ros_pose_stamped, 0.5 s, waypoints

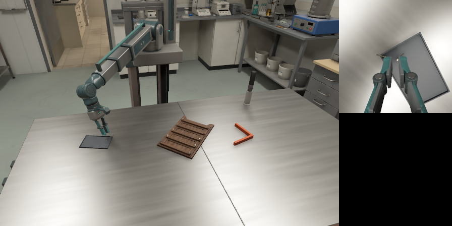R 645 -347 58, 24 24 -94, 71 -70 0, 11. Base. Camera 1616 -243 773, -81 20 -55, 24 97 0
pose: {position: {x: 0.6450, y: -0.3466, z: 0.0579}, orientation: {x: -0.909, y: -0.381, z: -0.158, w: 0.066}}
gripper: {position: 0.0106}
base: {forward: 0.0000, left: 0.0000, turn_left: 0.000}

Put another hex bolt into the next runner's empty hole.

pose: {position: {x: 0.6505, y: -0.3487, z: 0.0534}, orientation: {x: -0.957, y: -0.079, z: -0.278, w: 0.024}}
base: {forward: 0.0000, left: 0.0003, turn_left: 0.000}
